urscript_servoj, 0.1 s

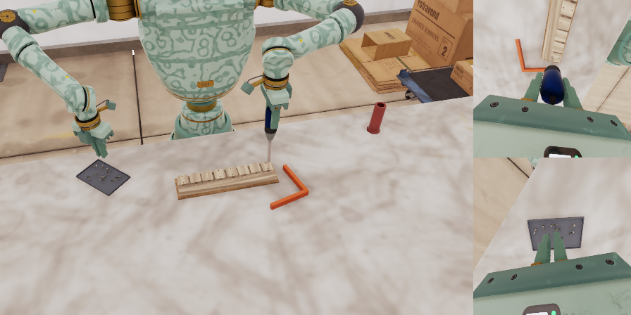R joints 104 77 -127 119 -122 73 -120, 358 -368 842, -2 5 -100, 59 81 3, 8. L joints 100 34 -93 101 125 -107 11, 486 140 984, 0 0 -100, -100 -1 0, 37. Torso joints 315. Base. Camera 1365 -165 1711, -71 16 -69, 22 98 0
servoj([1.8211, 1.3434, -2.2111, 2.0850, -2.1227, 1.2657, -2.0955]) # right
rq_move(236) # right
servoj([1.7392, 0.5953, -1.6156, 1.7548, 2.1840, -1.8658, 0.1870]) # left
rq_move(169) # left
set_torso([0.315])
set_base([0.000, 0.000, 0.0000])

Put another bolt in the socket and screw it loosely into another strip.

servoj([1.7036, 1.3420, -2.1851, 2.0306, -2.2096, 1.1964, -2.0736]) # right
rq_move(234) # right
servoj([1.7425, 0.5972, -1.6144, 1.7572, 2.1877, -1.8674, 0.1879]) # left
rq_move(192) # left
